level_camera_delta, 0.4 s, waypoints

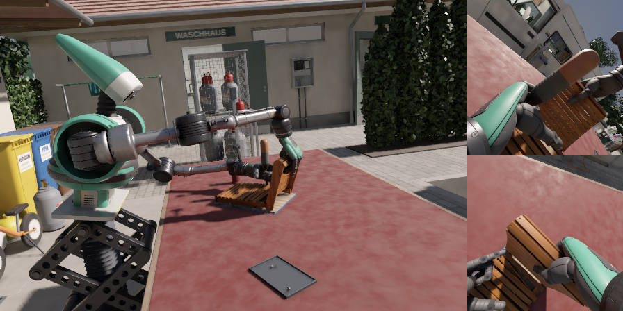R 159 338 1160, -42 87 25, 83 48 -27, 0, tips 28 38 124, 20 49 124, 4 47 125, -12 42 119, -27 84 110. L 112 379 1247, 26 8 -96, -97 0 -26, 72, tips 15 12 123, 15 -105 124, 7 -44 74, -10 -40 66, -22 -38 60. Base. Camera 481, -2 22 97, 100 9 0

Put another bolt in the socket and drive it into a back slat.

R500501500501500501500t495544474i499480489m501488492r500499500l500501500 L500501501500500500499t501500500i501500500m500500501r500500499l501500500 B500500500
